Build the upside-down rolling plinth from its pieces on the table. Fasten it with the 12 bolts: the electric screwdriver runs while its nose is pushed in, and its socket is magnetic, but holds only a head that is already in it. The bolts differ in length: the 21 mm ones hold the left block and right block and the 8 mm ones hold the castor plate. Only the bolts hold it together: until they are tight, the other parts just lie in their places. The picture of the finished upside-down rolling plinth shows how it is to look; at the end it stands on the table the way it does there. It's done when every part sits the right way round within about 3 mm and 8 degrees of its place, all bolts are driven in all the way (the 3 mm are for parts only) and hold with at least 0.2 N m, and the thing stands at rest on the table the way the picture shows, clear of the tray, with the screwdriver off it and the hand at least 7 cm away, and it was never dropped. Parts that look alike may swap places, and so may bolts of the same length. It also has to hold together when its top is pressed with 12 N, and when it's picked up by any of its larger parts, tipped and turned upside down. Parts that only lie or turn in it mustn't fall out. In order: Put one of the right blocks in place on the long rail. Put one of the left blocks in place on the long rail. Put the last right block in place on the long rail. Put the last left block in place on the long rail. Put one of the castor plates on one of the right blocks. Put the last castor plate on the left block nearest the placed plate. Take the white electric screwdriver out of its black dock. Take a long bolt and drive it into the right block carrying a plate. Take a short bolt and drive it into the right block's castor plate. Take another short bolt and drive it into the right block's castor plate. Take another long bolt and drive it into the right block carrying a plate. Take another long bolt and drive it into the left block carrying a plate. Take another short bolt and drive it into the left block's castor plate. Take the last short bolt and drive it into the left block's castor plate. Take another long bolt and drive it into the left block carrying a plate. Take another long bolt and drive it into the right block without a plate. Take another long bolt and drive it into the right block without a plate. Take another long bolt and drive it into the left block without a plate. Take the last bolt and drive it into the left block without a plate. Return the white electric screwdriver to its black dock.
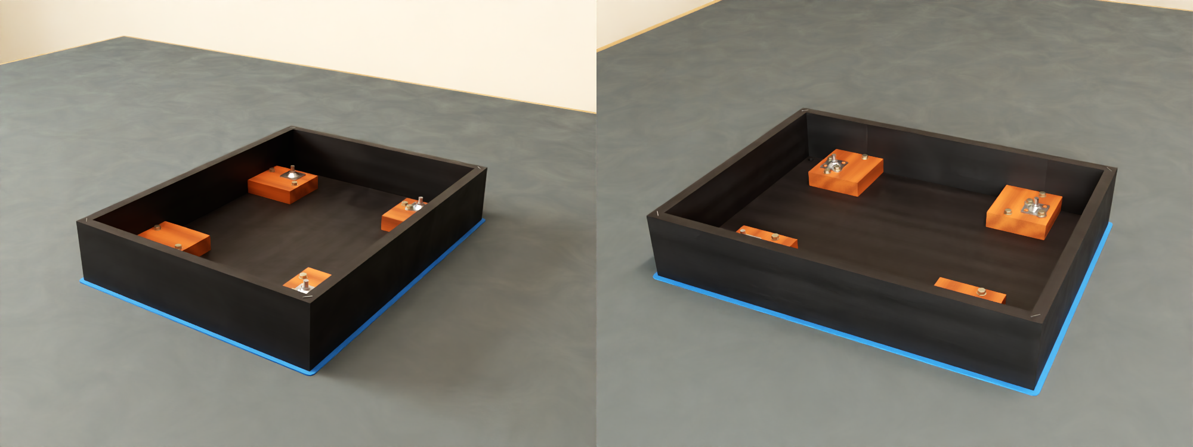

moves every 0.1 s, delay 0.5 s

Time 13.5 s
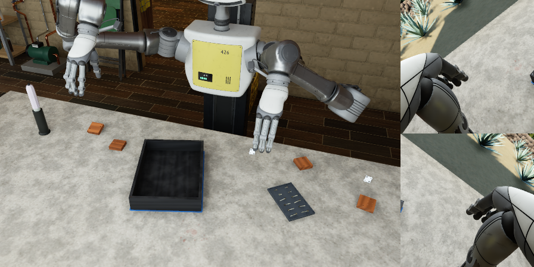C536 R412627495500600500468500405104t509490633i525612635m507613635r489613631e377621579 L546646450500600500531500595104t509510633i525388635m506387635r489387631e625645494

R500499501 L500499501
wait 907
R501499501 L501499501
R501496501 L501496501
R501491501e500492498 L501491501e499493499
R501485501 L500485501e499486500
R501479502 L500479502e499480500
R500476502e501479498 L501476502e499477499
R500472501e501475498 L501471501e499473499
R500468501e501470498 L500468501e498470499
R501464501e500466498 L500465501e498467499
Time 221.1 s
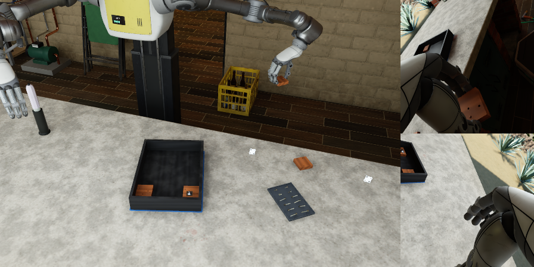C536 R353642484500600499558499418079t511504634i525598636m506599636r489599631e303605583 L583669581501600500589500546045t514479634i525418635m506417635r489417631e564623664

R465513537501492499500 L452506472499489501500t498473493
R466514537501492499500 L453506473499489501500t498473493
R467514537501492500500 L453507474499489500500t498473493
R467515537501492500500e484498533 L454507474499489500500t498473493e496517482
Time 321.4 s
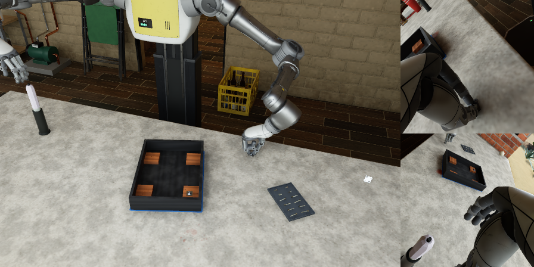C536 R328641536500600499588499452079t511504634i525598636m506599636r489599631e303596632 L552711508500600500597500477000t517459633i518438635m507453574r489456566e592640582

Lt500497499
Li500503499m500500499r500500499
Lm500500498
L500497501
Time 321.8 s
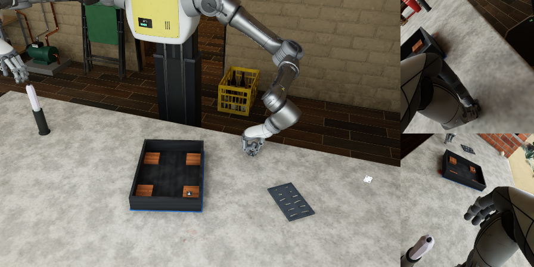C536 R328641536500600499588499452079t511504634i525598636m506599636r489599631e303596632 L552710508500600500597500477000t517459635i517439636m507453580r489457571e592640582

L500494501
L500492501r500499499
L500492501
L500494501
Lt500498499
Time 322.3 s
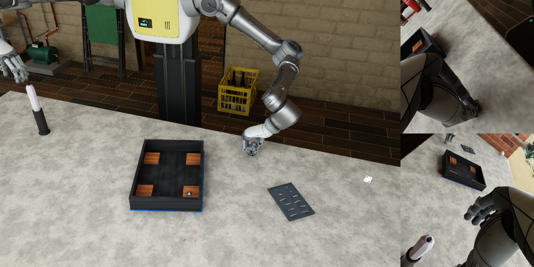C536 R328641536500600499588499452079t511504634i525598636m506599636r489599631e303596632 L552710508500600500597500477000t517459635i517440636m507453579r489457570e592640582

hold
hold
hold
hold
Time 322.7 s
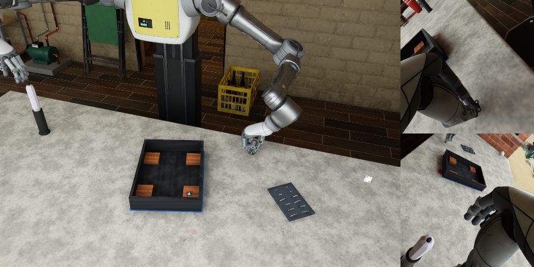C536 R328641536500600499588499452079t511504634i525598636m506599636r489599631e303596632 L552707508500600499597500477000t517458635i517440636m507453578r489456569e593639582

hold
hold
hold
L500493501
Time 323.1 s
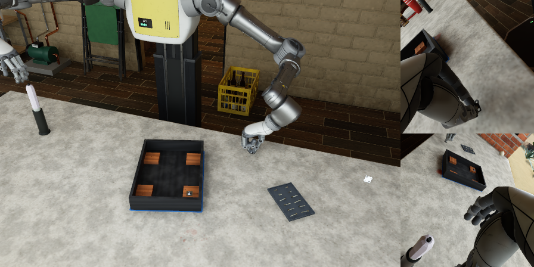C536 R328641536500600499588499452079t511504634i525598636m506599636r489599631e303596632 L552707508500600500597500477000t517459634i517441636m507453578r489456569e593639582

L500484501
L496473501500498500500
L488464500500493500500
L476469499500486500500
L462482498500480500500
L454493497500476501500
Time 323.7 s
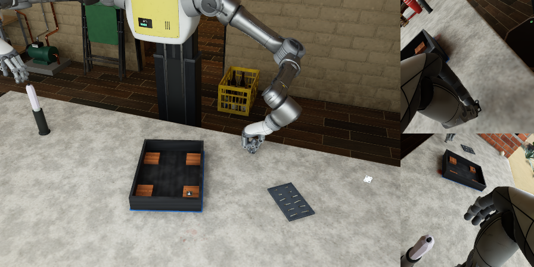C536 R328641536500600499588499452079t511504634i525598636m506599636r489599631e303596632 L551705508500600499597500477000t517459634i517441636m507453578r489456569e594637582

L452497496500475501500
L452499496499475501500e488525502
L452499497499475501500
L453498498499475501500
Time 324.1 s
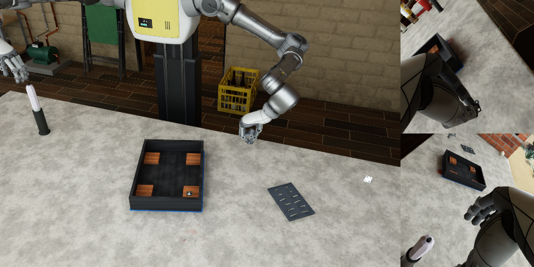C536 R328641536500600499588499452079t511504634i525598636m506599636r489599631e303596632 L546694508501600499599499487000t517459634i517441636m507453578r489456569e596634584

L453498498499475500500e471539499
L453499497499475500500
L452498497499475500500
L451498497499474500500
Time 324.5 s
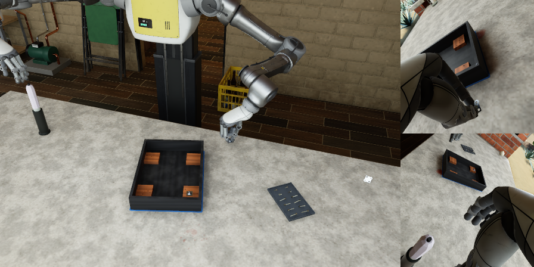C536 R328641536500600499588499452079t511504634i525598636m506599636r489599631e303596631 L527692506501600500597499523000t517459634i517441636m507453578r489456569e593640585

L451497496499474500500e442543490
L451497496499475500500
L451497497499475500500
L451498497499475500500
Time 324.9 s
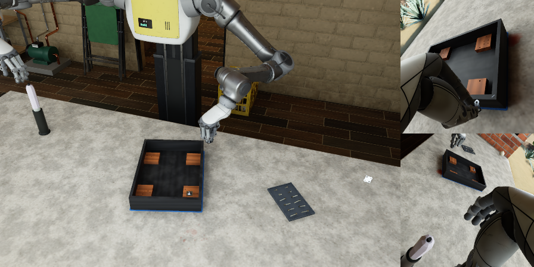C536 R328641536500600499588499452079t511504634i525598636m506599636r489599631e303596632 L505692505501600501580499560000t517459634i517441636m507453578r489456569e578660583

L452498497499475499500
L452500497499475499500
L452503497500476499500
L463512498500482499500
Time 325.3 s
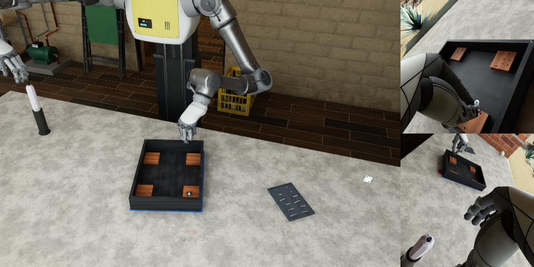C536 R328641536500600499588499452079t511504634i525598636m506599636r489599631e303596632 L484691503500600500552499585000t517459634i517441636m507453578r489456569e553675578

L480522499499490499500
L493526501499496500500
L500525501
L501517501
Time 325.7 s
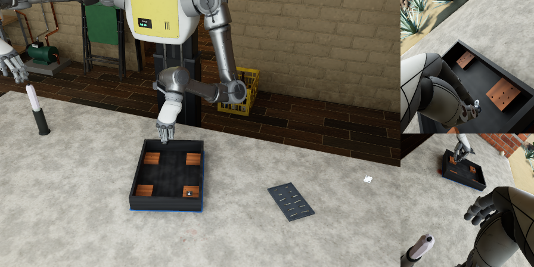C536 R328641536500600499588499452079t511504634i525598636m506599636r489599631e303596632 L464690501500600500517500599000t517459634i517441636m507453578r489456569e525682574

L501507501500500500500
hold
hold
hold
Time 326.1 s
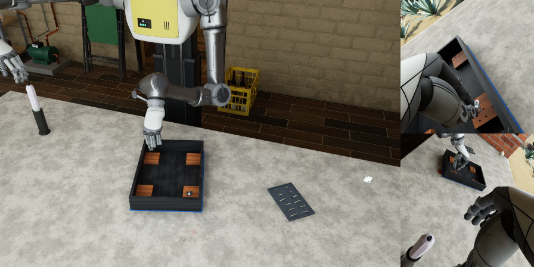C536 R328641536501600499588499452079t511504634i525598636m506599636r489599631e303596632 L456699501501600500504500600000t517459634i517441636m507453578r489456569e519684577

hold
hold
hold
hold
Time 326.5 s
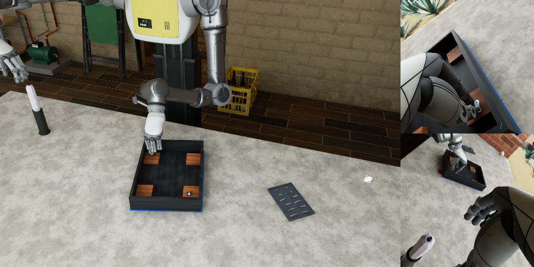C536 R328641536501600499588499452079t511504634i525598636m506599636r489599631e303596632 L456703501501600500504500600000t517459634i517441636m507453578r489456569e519684578

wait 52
L501500500499499500500
L503500501497497501500
L504501502496496502500e504502505
L503502502497497502500
L502503502t500499500
L502502501i500501500
Lt500501500i500499500
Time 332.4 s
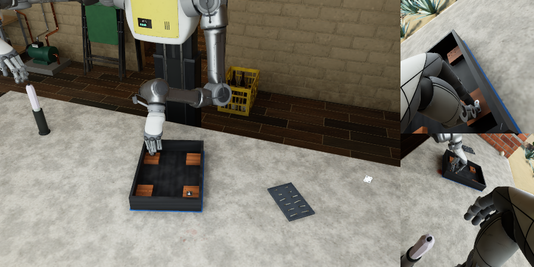C536 R328641536501600499588499452079t511504634i525598636m506599636r489599631e303596632 L456703501501600500503500600000t517459634i517441636m507453578r489456569e519684578

L501500500
Lt500501500i500499500
Lt500501500i500498500
Lt499504500i499496500m500500501r500500501
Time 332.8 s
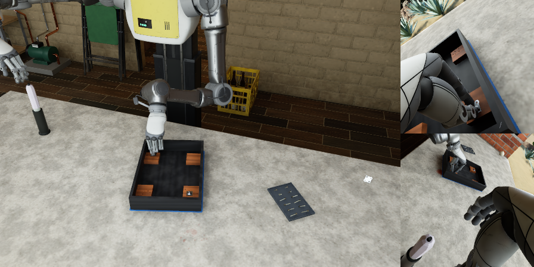C536 R328641536501600499588499452079t511504634i525598636m506599636r489599631e303596632 L457704501499600496499504600000t517459635i517441636m507453578r489456569e521685581

Li499495500
Lr500501502
Lm500500501
hold
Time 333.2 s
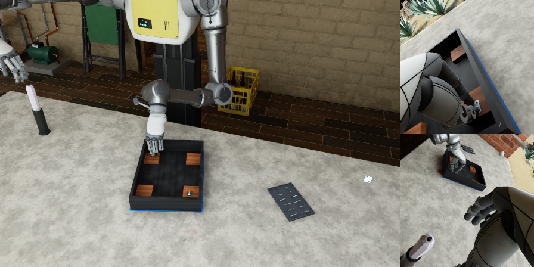C536 R328641536501600499588499452079t511504634i525598636m506599636r489599631e303596632 L457704501499600496499504600000t517460635i517440636m507453578r489456569e521685581

hold
hold
hold
hold
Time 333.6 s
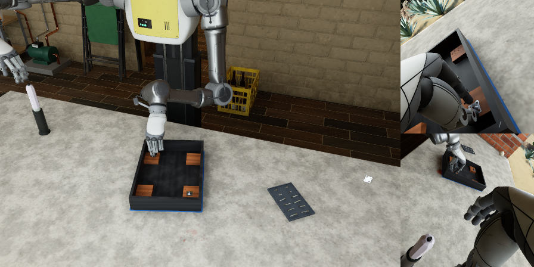C536 R328641536501600499588499452079t511504634i525598636m506599636r489599631e303596632 L457704501499600496499504600004t516464635i517435636m507453580r489457571e521685581

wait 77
L501496501
L501489501
L501481501
L501472500
L501468500
L501472500
L501481501
L501490501
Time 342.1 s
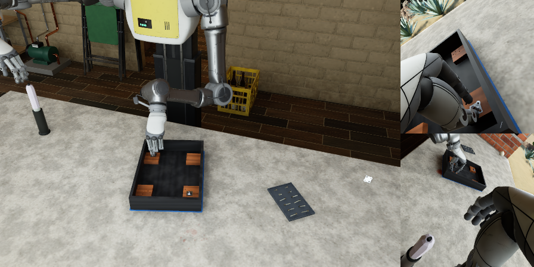C536 R328641536501600499588499452079t511504634i525598636m506599636r489599631e303596632 L457701501499600496499504600004t516464635i517435636m507453580r489457571e520685580

hold
hold
hold
hold
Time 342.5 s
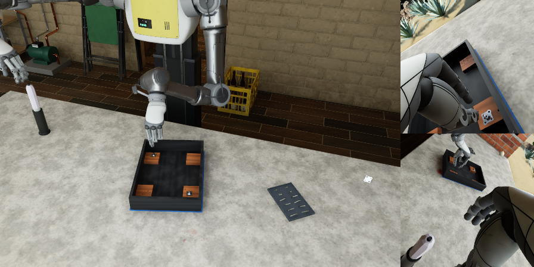C536 R328641536501600499588499452079t511504634i525598636m506599636r489599631e303596632 L457690501499600495499505600004t516464635i517435636m507453580r489457571e517684575

B500504500
B500515500
L502500500 B500529500
B500543500
B500552500
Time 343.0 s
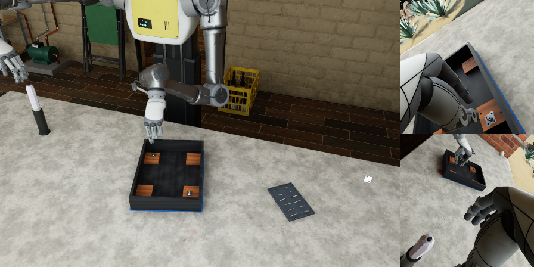C536 R328641536501600499588499452079t511504634i525598636m506599636r489599631e303596632 L457688501499600496499504600004t516464635i517435636m507453580r489457571e517683575

B501559500
B501561500
B500559500
B500552500
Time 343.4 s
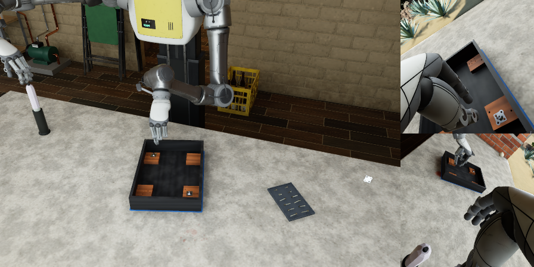C536 R338641533501600499588499452079t511504634i525598636m506599636r489599631e314596628 L467688498499600496499504600004t516464635i517435636m507453580r489457571e528683572

B500542500
B500530500
B500515500
hold
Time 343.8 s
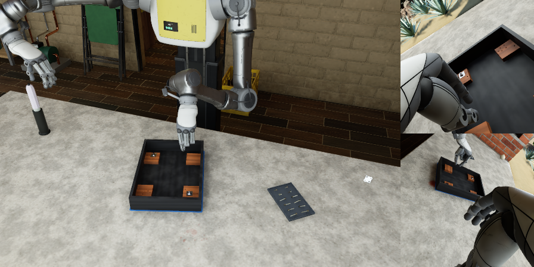C536 R363641524500600500588499452079t511504634i525598636m506599636r489599631e338596620 L492689489499600496499504600004t516464635i517435636m507453580r489457571e551683563

hold
hold
hold
hold
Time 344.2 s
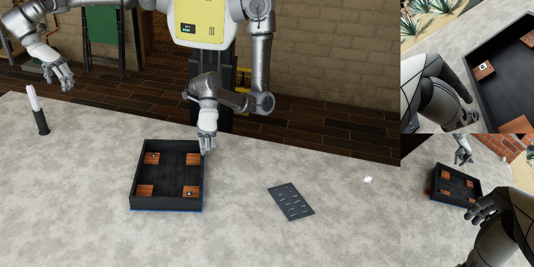C536 R376640520500600500588500452079t511504634i525598636m506599636r489599631e351596616 L505689485498600496499504600004t516464635i517435636m507453580r489457571e564683559

hold
hold
hold
hold
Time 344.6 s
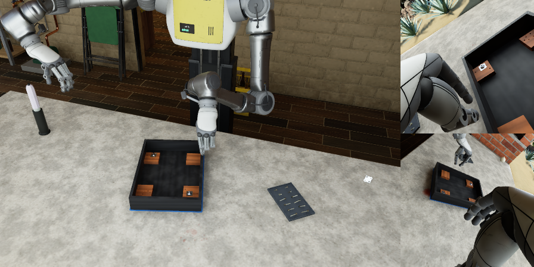C536 R375641521501600499588499452079t511504634i525598636m506599636r489599631e350596616 L503688486499600496499504600004t516464635i517435636m507453580r489457571e564683559

hold
hold
hold
hold
